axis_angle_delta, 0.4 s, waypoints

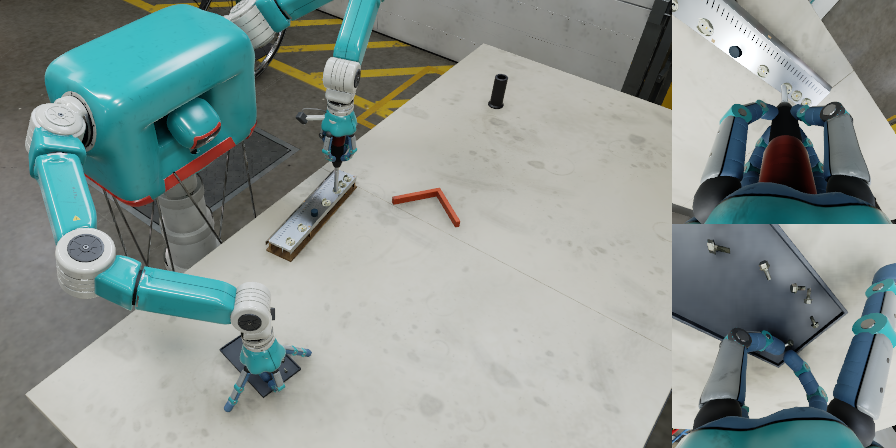R 585 -278 6, 13 -2 -99, 97 -20 13, 4, tips 0 -9 111, 96 0 108, 0 9 111, -93 0 111. L 357 223 159, -2 -4 -100, -100 0 2, 22, tips 0 19 121, 18 0 121, 0 -17 121, -18 0 121. Base. Camera 1098 -713 1091, -45 56 -70, 78 63 0

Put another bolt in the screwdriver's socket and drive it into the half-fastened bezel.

right position: 0.1 1.0 -0.8; rotation: -0.46 -0.64 0.61 0.1; gripper: 0.4; thumb: 0.0 -0.1 0.0; index: 0.0 0.0 0.0; middle: 0.0 0.0 0.0; ring: -0.3 0.0 -0.3
left position: 0.6 3.9 -1.0; rotation: -0.99 0.17 0.00 20.0; gripper: 0.7; thumb: -0.1 -2.1 -1.3; index: -3.0 0.4 -2.1; middle: -0.4 2.8 -1.9; ring: 3.2 0.4 -2.3
base: 0.0 0.0 0.0
